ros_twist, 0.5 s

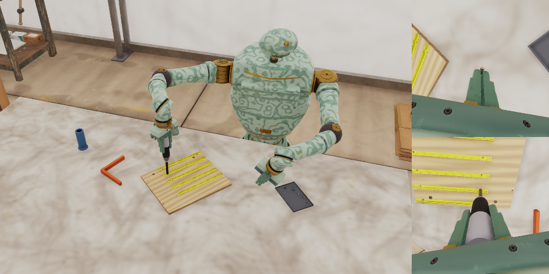R 593 -388 167, 0 0 -100, 89 -46 0, 30. L 606 15 65, -22 -38 -90, 31 84 -44, 2. Base. Camera 1832 58 1240, -77 -17 -61, -22 98 0

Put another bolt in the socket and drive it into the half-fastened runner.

right_twist: {linear: {x: 0.000, y: -0.001, z: -0.001}, angular: {x: 0.00, y: 0.00, z: 0.00}}
right_gripper: {position: 0.021}
left_twist: {linear: {x: -0.043, y: -0.181, z: 0.000}, angular: {x: 0.03, y: 1.06, z: 1.37}}
left_gripper: {position: 0.000}
cmd_vel: {linear: {x: 0.000, y: 0.000}, angular: {z: 0.000}}
